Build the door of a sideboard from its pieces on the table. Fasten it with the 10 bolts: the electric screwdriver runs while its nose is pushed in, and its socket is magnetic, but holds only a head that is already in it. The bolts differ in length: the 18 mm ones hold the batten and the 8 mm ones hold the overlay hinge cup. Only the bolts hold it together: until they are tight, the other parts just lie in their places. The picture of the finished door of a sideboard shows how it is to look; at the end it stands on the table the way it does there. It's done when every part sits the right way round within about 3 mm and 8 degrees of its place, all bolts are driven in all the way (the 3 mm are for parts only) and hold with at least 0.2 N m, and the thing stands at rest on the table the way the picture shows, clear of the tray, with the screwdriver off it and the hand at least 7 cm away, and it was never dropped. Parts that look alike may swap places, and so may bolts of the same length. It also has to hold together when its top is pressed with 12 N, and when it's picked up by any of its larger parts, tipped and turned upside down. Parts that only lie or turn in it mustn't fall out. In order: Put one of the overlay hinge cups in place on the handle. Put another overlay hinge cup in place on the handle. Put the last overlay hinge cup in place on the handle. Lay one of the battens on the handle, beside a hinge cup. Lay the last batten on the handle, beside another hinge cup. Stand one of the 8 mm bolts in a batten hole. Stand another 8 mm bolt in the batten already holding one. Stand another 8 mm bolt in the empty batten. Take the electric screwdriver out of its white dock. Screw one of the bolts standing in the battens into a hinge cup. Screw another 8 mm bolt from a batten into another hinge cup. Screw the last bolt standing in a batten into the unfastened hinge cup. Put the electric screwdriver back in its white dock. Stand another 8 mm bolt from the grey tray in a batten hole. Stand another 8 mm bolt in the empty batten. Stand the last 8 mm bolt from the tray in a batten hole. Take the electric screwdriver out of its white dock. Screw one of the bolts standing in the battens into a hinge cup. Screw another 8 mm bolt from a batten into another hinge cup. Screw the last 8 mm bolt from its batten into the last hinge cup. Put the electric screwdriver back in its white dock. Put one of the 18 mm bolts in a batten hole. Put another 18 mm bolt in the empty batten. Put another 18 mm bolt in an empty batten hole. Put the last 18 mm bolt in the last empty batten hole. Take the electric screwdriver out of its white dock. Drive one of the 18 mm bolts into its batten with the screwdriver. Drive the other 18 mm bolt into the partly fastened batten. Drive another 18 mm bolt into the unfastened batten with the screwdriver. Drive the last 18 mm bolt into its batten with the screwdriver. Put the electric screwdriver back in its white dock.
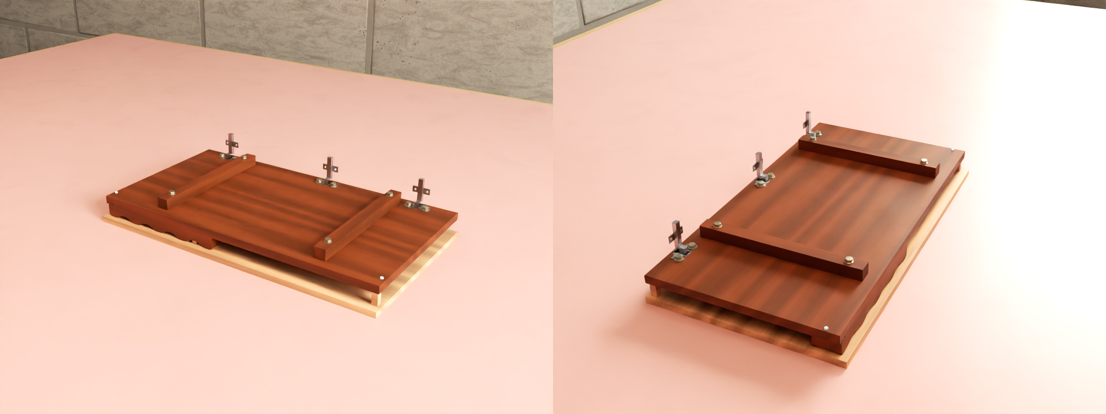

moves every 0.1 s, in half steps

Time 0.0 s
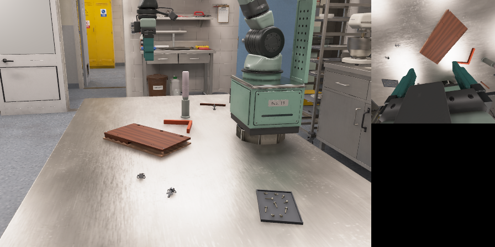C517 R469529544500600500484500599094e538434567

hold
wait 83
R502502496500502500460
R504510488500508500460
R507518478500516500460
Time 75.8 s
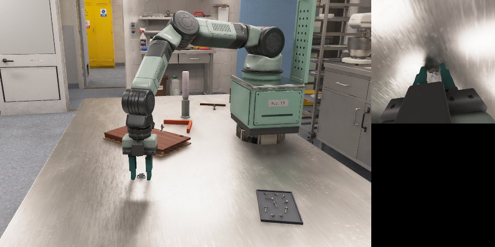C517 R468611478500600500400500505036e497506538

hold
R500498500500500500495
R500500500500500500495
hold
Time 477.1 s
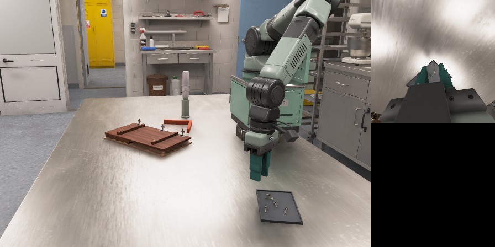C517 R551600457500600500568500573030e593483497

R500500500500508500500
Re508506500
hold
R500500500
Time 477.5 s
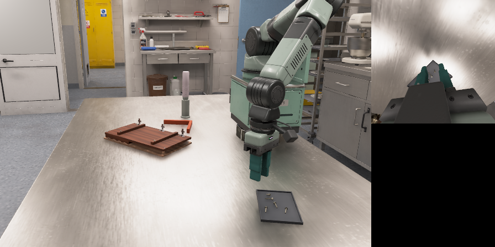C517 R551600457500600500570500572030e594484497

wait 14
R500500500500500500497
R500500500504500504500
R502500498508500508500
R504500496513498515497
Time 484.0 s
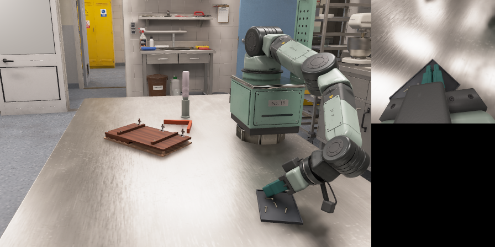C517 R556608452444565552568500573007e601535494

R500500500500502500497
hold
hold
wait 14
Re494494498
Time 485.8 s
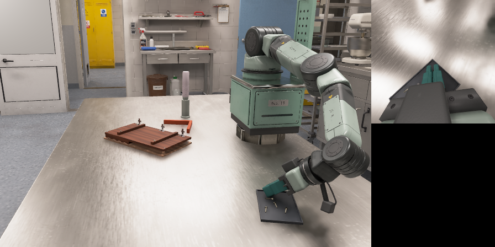C517 R556608452444565552569500573006e600535494

Re490488496
R500494500
R500484500
R500474500
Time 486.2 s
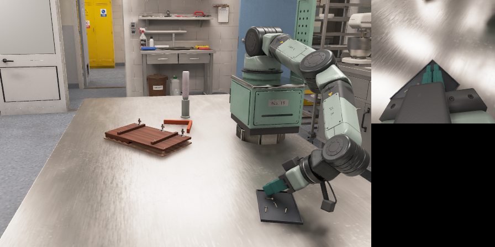C517 R556606452444565552569500573006e600532494

R500472500
R494470506
R487468518496498496500
R475470537490498490500
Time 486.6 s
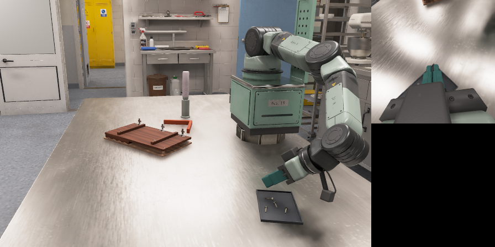C517 R555600453445566551568500573006e605525494

R464472557487498485500
R453478570485498483500
R449482578483498479500
R447488584481498479500
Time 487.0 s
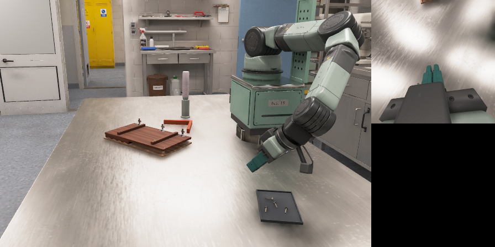C517 R546596467453577543567500574006e612504497

R445490588481498479500
R447494586481498479500
R447494586481498477500
R447496588481498477500
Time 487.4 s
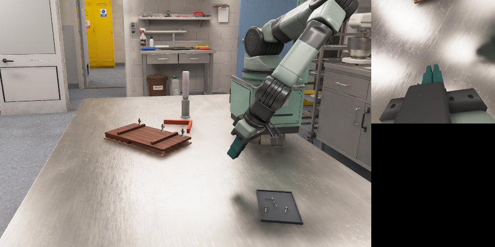C517 R535594485465589530566500575006e602484499

R447498584481498477500
R445498584481498477500
R447496584481498477500
R447496584483498477500
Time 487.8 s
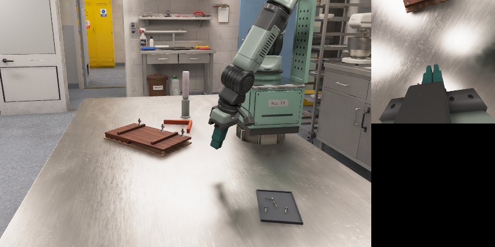C517 R524594502480596517564500576006e574466504

R447498582483500477500
R449500580483498479500
R449500580481498479500e340472608
R449502582481498477500
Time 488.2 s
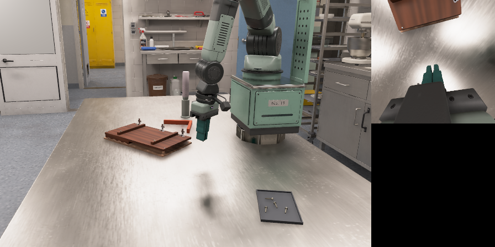C517 R514594519494600504563500577006e539457523

R447502582483498477500
R447502582483498477500
R447502584481498477500
R447504586481498477500
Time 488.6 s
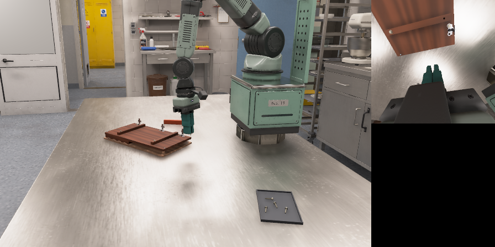C517 R503594536510599491562500578006e515457549

R447506586483498475500e438526602
R447508582483498477500
R451510576485500479500
R458512564487500481500
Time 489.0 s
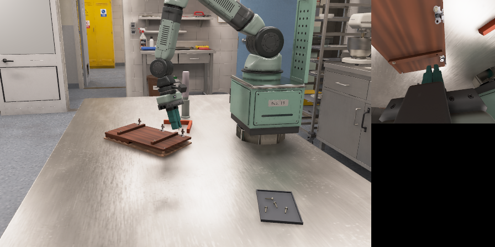C517 R492596553526594480561500579006e504463569

R468516549491498486500
R477518535492498492500
R489518518496500496500
R498512506
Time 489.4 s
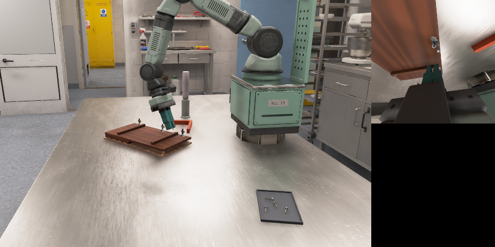C517 R488599560533591475560500580006e498470577

R500506500
hold
hold
hold
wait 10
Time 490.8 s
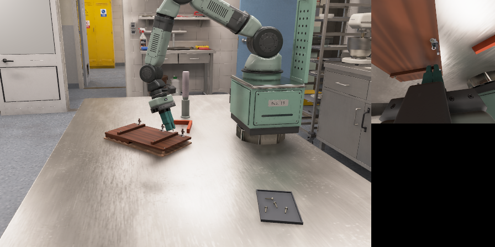C517 R488600560533591475561500579006e498470576

R504500498
R506502496
R508502494
R506502494
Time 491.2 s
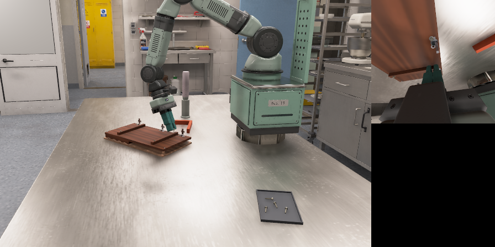C517 R489600559533591475561500579006e498470576

R504502494
R504502496
hold
R502502500
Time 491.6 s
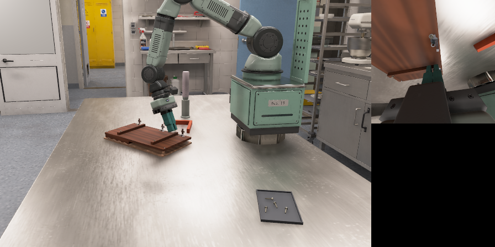C517 R489600559533591475561500579006e498470576

R500504500
hold
R500502500
R500502500
hold
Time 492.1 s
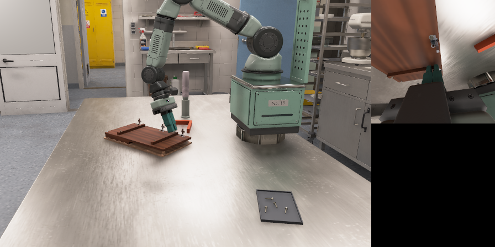C517 R489601559533591475561500579006e498471576

R500502500
R500502500
R500502500
R500502500
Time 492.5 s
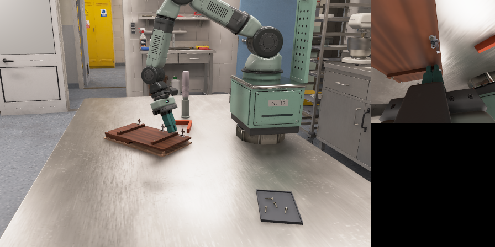C517 R489601559533591475561500579006e498471576

hold
hold
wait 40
R500500500500500500506
hold
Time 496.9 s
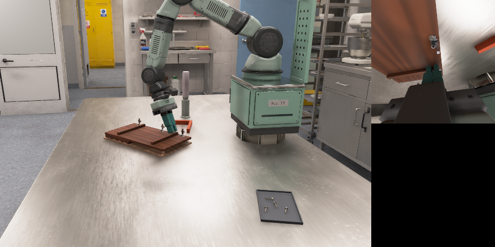C517 R489602559533591475561500579010e497471576

hold
hold
hold
R500492500
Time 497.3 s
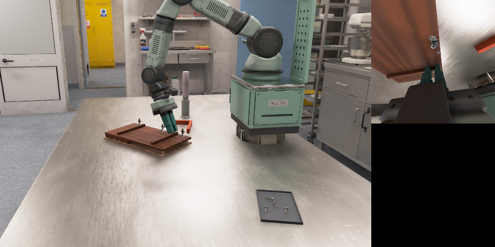C517 R489602559533591475561500579012e497471576

R500480500
R500472500
R500470500
R500462502
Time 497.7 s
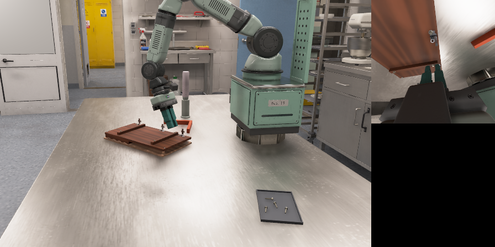C517 R489596559533591475561500579012e500467576

R500452504
R500434512
R501418520502498502540
R503408532504498504540
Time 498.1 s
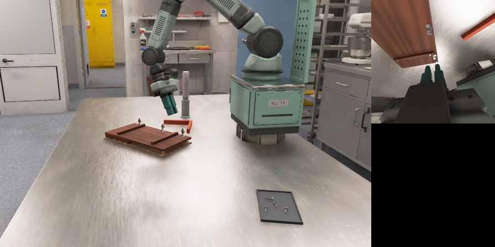C517 R490582562532592476560500580012e507457576

R504406544504498504540
R506412558504498504540
R509420568506496506529
R511432578508496508500
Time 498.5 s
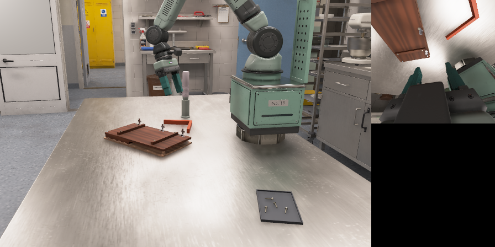C517 R491564574528594479559500581062e520444579

R511438588508496508500
R513450593508496508500
R512456597508496510500
R514464599508496510500
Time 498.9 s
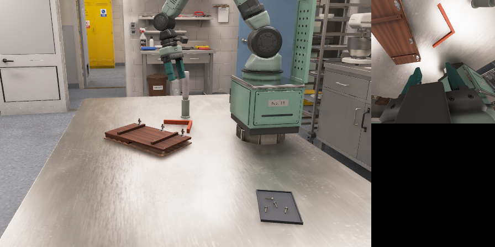C517 R494554593522596485557500582062e531437584

R512468603508496512500
R512474607510496512500
R510480604510494512500
R510484608510494512500
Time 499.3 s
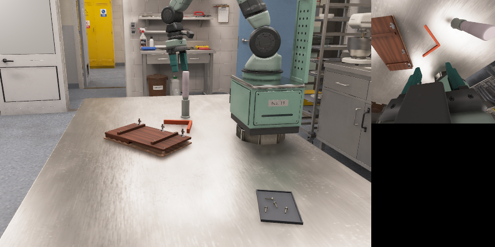C517 R496549615513599491554500584062e538434590

R512488609508496512500
R512494607508496512500
R512498607510496512500
R511504592508496510500
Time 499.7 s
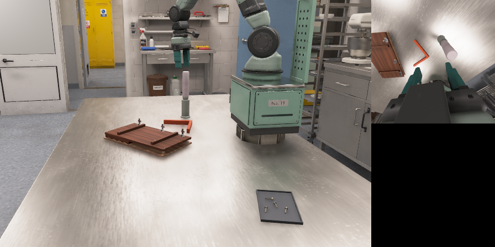C517 R499547637505600497551500586062e540434597

R511510584508496510500
R510516564506498508500
R506520548
R503516526502500502500
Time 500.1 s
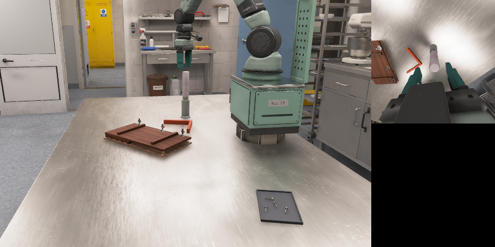C517 R500551649501600499550500587062e539436603

hold
R500500500
hold
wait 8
R500500500500500500494
